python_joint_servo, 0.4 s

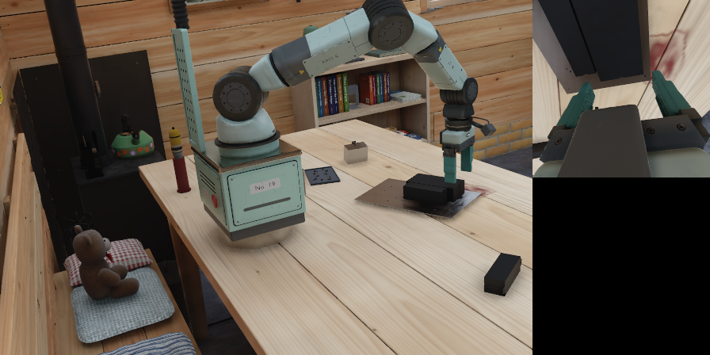R joints 33 64 35 85 -46 46 -96, 544 -140 81, 0 0 -100, 90 44 0, 88. Camera -417 -1296 622, 32 89 -33, 92 -37 -11
arm.servo_j([0.580, 1.126, 0.617, 1.477, -0.808, 0.809, -1.682])
arm.gripper.move(0.088)

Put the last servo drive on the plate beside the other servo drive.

arm.servo_j([0.650, 1.097, 0.626, 1.470, -0.735, 0.909, -1.702])
